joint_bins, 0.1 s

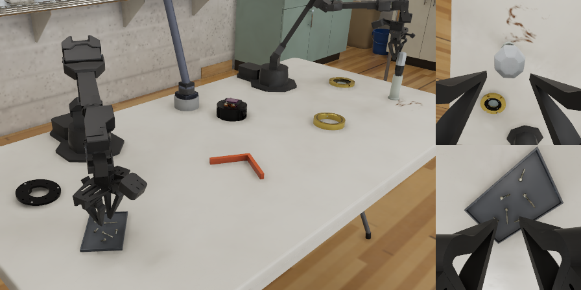R joints -26 31 78 0 72 -43, 494 -685 51, -2 1 -100, -29 96 2, 30. L joints -29 29 57 0 94 -15, 494 712 185, 1 0 -100, 25 -97 0, 60. Camera 1310 -1138 703, -63 63 -45, 70 71 2

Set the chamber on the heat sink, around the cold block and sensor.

128 128 128 128 128 128 119 128 119 137 128 128 127 255
